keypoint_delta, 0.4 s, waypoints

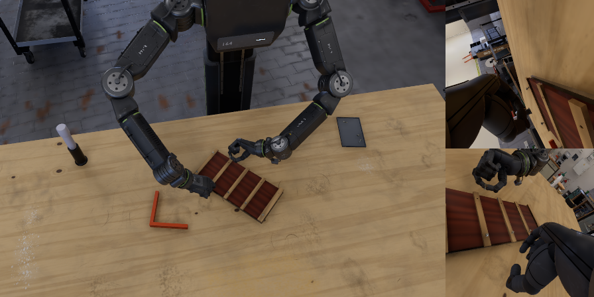R -62 1117 558, -1 100 0, 100 1 8, 12, tips 14 22 90, 14 56 92, 5 36 62, -8 34 55, -18 33 50. L 33 1138 706, -80 42 -42, 45 -5 -89, 0, tips 16 -33 90, 16 -43 92, 6 -37 59, -8 -34 52, -18 -33 47. Base. Camera 1200, 1 84 55, 100 -1 0

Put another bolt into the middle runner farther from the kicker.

R498501500499499499499499499t500500500i501501500m500500500r500500500l500500500 L498500500502500495498501503t500499500i500502499m500500500r500500500l500500500
